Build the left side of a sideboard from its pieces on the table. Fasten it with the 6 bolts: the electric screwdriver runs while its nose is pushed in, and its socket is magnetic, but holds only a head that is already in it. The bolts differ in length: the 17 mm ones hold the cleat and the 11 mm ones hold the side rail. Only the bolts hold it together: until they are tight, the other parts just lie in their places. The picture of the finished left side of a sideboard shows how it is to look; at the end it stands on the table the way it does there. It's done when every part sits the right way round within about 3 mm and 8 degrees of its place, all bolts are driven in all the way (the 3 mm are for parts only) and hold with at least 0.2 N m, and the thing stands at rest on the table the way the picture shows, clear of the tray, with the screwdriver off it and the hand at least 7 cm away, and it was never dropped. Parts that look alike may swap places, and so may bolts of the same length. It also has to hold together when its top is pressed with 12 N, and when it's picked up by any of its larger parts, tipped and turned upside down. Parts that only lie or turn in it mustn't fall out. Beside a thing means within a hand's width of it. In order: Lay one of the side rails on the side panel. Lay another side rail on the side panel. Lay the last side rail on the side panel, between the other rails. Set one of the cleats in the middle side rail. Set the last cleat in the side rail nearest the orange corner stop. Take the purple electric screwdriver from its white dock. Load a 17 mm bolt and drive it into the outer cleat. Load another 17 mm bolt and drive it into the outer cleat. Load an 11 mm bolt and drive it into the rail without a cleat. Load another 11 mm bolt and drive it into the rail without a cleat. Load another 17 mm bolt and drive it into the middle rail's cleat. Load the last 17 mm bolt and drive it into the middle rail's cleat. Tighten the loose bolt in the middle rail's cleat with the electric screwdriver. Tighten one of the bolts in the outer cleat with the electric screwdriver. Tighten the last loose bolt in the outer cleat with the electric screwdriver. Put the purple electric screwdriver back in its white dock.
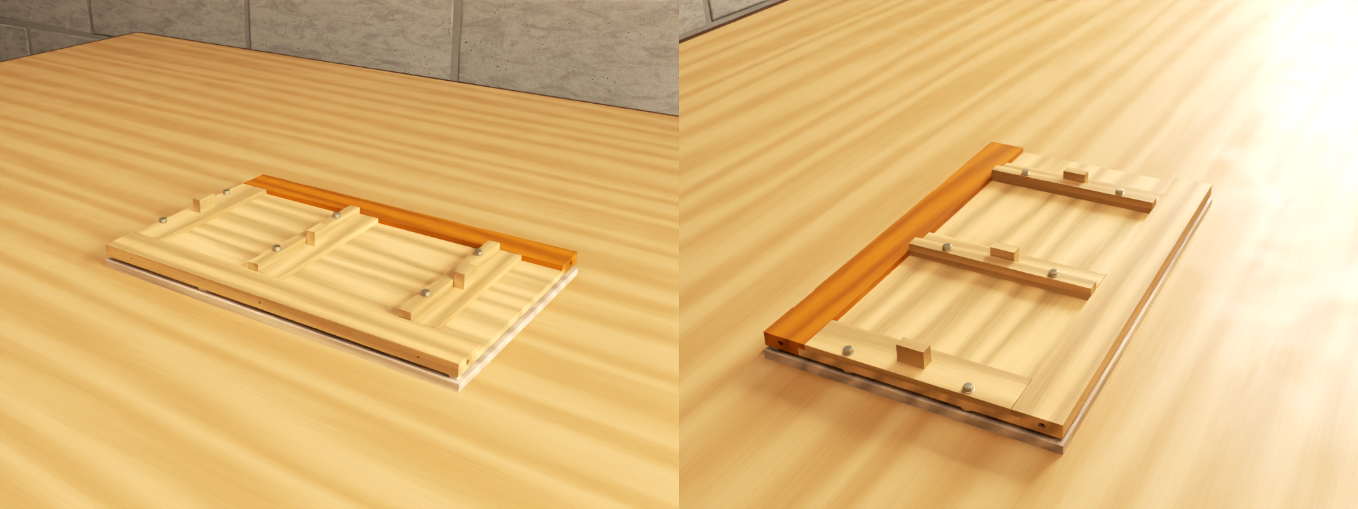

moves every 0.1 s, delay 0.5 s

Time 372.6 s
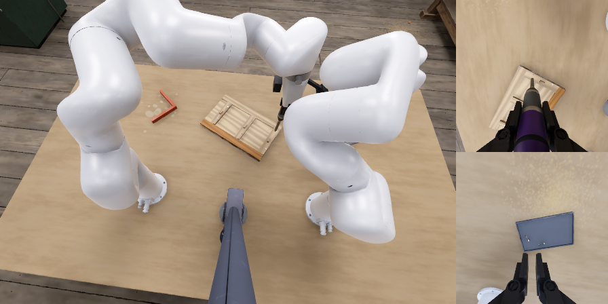C566 R618665358500600493600501509011e543569294 L546644355505600500488500401029e449561307

hold
hold
R500500500
hold
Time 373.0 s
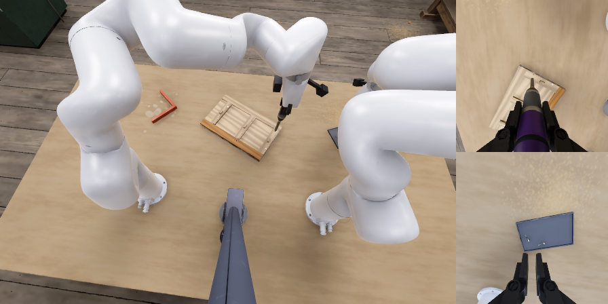C566 R618664358500600493600501509011e560559284 L546644355505600500488500401029e449561307

hold
hold
hold
hold
hold
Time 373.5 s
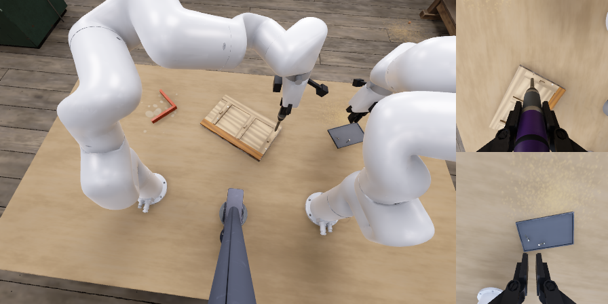C566 R618665358500600493600500509011e563557283 L546644355505600500488500401029e449561307

hold
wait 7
R500501499500501500500
R501506496499507500500 L502502498
R503511493499513500500 L504506497
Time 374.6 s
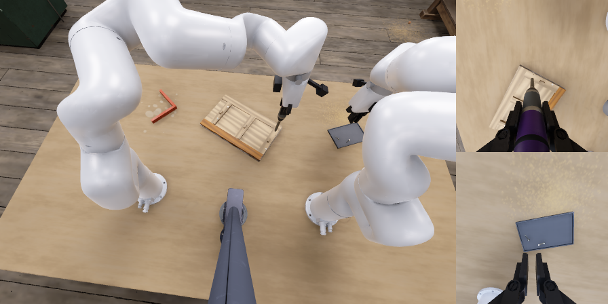C566 R618665358500600493600500509011e563557283 L546644355505600500488500401029e449561307

R504513492499519500500e507499505 L504508496
R504513491499523500500 L502507498
R504512491499525500500 L501505500
R503512491498525501500 L500505500
R505512491498525501500 L500503500
R504513491499525501500 L500502500
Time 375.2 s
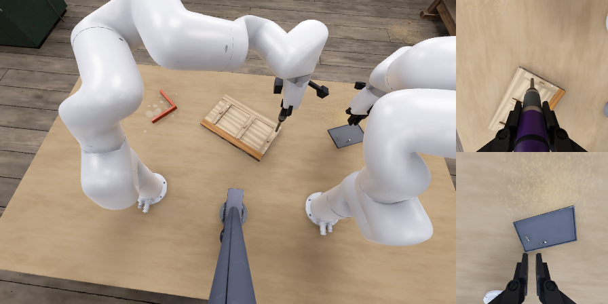C566 R620669355499600492599500488011e564557284 L547646354505600500488500401029e450561307

R504513492499525500500e510498504
R504513492499525500500 L499501500
R505513493499525501500 L500501500
R504513494499523501500
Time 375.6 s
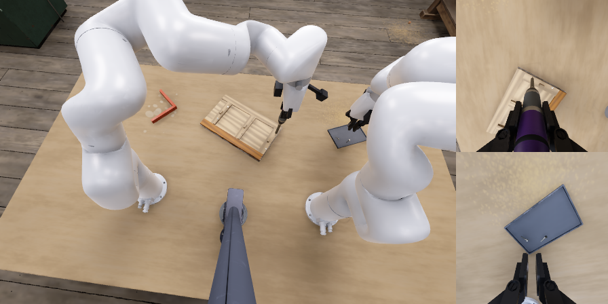C566 R621673352495599490591501458011e567557287 L547648354505600500488500401029e451561307

R504515493499519501500 L500500500
R502514495500512500500 L500500500
R502512497500506500500 L499500500
R500508499 L499501500
